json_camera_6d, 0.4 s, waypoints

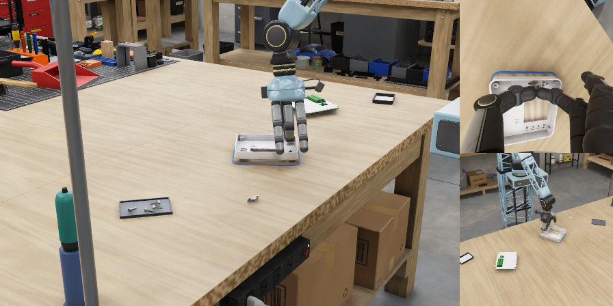R 160 -32 1614, 9 99 14, -4 15 -99, 0, tips 0 -12 158, 30 94 176, 0 9 161, -30 95 176. Camera 602, -1 -93 -36
{"arm": {"position": [0.160, -0.032, 1.614], "rotation": [0.995, -0.083, -0.055, -0.043, 0.147, -0.988], "gripper": 0.000, "thumb": [0.000, -0.012, 0.158], "index": [0.030, 0.094, 0.176], "middle": [0.000, 0.009, 0.161], "ring": [-0.030, 0.095, 0.176]}}

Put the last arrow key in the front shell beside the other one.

{"arm": {"position": [0.156, -0.021, 1.615], "rotation": [0.995, -0.078, -0.054, -0.042, 0.146, -0.988], "gripper": 0.000, "thumb": [0.000, -0.008, 0.156], "index": [0.030, 0.094, 0.176], "middle": [0.000, 0.002, 0.157], "ring": [-0.030, 0.095, 0.176]}}
